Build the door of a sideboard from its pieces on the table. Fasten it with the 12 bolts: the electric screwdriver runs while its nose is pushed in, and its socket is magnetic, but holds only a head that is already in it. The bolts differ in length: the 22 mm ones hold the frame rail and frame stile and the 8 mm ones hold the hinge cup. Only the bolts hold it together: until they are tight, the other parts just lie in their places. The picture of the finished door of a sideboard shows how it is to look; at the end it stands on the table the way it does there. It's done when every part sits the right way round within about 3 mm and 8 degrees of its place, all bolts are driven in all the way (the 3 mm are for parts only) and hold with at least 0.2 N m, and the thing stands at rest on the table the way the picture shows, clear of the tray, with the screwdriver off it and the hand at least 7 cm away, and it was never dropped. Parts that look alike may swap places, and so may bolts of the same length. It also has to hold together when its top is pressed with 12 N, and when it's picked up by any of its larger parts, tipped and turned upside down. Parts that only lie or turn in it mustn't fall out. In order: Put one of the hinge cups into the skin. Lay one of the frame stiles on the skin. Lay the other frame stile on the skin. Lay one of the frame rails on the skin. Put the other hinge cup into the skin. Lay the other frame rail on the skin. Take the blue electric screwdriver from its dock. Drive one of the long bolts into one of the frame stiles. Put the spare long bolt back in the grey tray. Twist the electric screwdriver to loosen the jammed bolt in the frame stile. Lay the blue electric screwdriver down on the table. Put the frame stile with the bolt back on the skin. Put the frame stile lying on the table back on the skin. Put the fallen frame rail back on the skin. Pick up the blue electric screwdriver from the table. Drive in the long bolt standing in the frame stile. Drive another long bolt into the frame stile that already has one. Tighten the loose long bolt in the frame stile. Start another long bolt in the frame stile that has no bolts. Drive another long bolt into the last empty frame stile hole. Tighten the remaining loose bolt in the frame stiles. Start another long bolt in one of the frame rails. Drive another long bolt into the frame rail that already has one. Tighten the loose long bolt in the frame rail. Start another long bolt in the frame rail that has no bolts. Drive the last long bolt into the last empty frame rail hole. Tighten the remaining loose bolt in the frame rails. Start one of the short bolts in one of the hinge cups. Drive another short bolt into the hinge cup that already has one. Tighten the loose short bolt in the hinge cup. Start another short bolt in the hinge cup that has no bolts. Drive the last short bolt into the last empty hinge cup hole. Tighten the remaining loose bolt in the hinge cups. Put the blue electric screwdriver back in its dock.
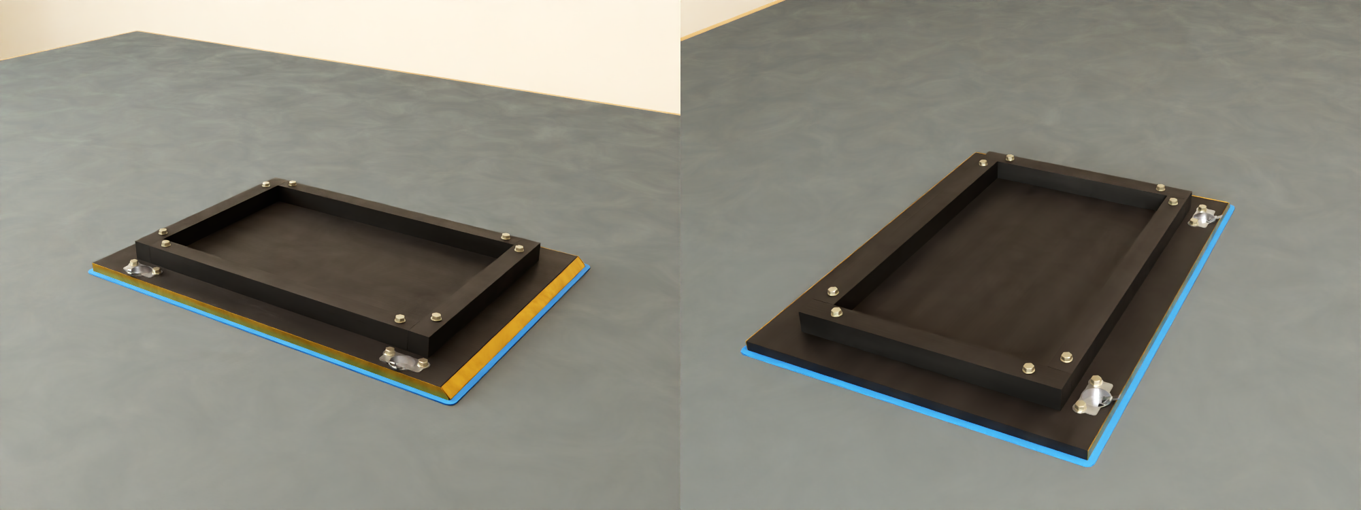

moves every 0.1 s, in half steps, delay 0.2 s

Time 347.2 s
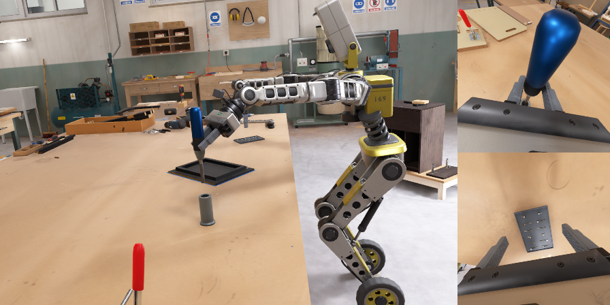C515 R512603788500600500461500592110e582551803 L473565533428554456447500585035e580539584

hold
R501498502
hold
hold
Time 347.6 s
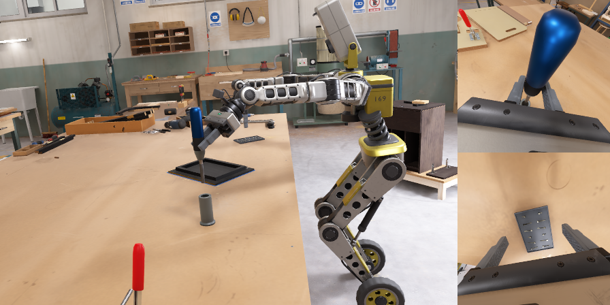C515 R512603788500600500462500592110e582552803 L473565533428554456447500585035e580539584

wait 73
R500500500500500500460
R500502500500492500460
R500504500500482500460
R501506502500466500460
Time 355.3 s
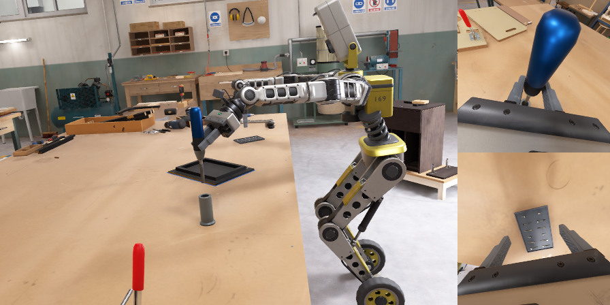C515 R512603788500600500461500592084e582551803 L473565533428554456447500585035e580539584

R503508500500450500460
R503510500500438500483
R503512500500430500500
R502512499500426500500
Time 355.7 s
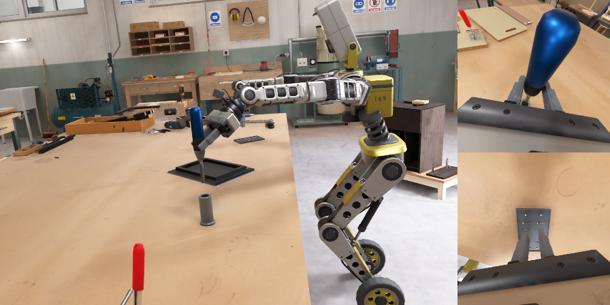C515 R512605788500600500436500577013e583552803 L473565533428554456447500585035e580539584

R502512499500426500500
R502512499500426500500
R502514499500426500500
R502514499500426500500
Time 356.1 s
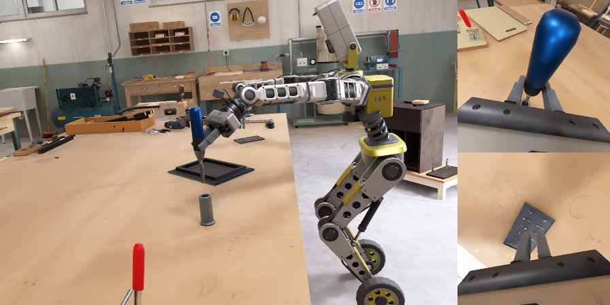C515 R512607788500600501406500534013e583553803 L473565533428554456447500585035e580539584

R502514499499428498500
R504520499499436498500
R503526497500448500500
R502530499500464500500
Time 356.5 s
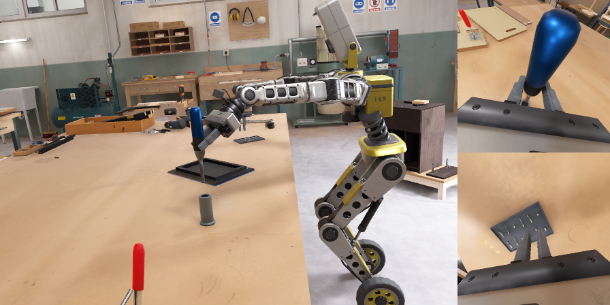C515 R513610788501600500402501481013e583554803 L473565533428554456447500585035e580539584

R500532500498480501500
R501526502
R500516503500498500500
R500508500
